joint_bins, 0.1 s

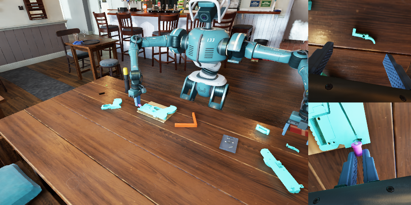R joints 95 41 -122 86 -83 62 -47, 504 -253 812, 0 0 -100, 100 0 0, 11. L joints 61 88 -79 74 -85 73 -22, 350 625 840, 0 -2 -100, 12 99 -2, 89. Torso joints 374. Base. Camera 1281 476 1443, -69 -52 -51, -59 81 -3

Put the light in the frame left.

128 128 128 128 128 128 128 1 128 128 128 126 128 128 129 205 128 128 128 128
